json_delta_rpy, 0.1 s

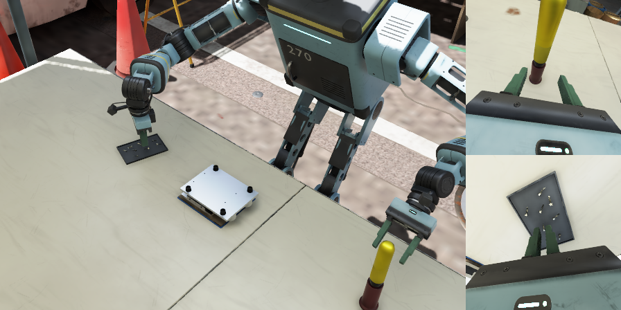R 567 -326 42, 0 0 -100, -50 -87 0, 11. L 511 525 137, 87 -1 -50, -1 -100 0, 62. Base. Camera 1340 746 1136, -56 -49 -67, -66 75 0

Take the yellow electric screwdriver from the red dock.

{"left": {"position": {"x": 4.1, "y": 2.0, "z": -0.2}}}
